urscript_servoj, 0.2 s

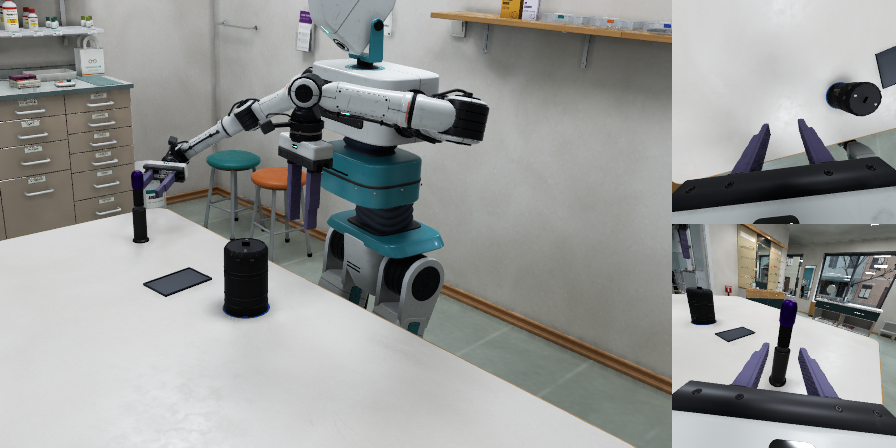R joints 22 65 -50 31 1 86 -123, 455 -533 131, 69 70 -17, 71 -70 0, 54. L joints 113 59 -100 105 -77 95 -134, 439 298 309, 2 0 -100, 0 -100 0, 52. Torso joints 402. Base. Camera 1179 1447 805, -55 -76 -35, -82 57 4
servoj([0.3831, 1.1385, -0.8803, 0.5464, 0.0171, 1.4979, -2.1489]) # right
rq_move(147) # right
servoj([1.9677, 1.0372, -1.7473, 1.8393, -1.3451, 1.6661, -2.3444]) # left
rq_move(151) # left
set_torso([0.402])
set_base([0.000, 0.000, 0.0000])

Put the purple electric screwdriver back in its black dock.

halt
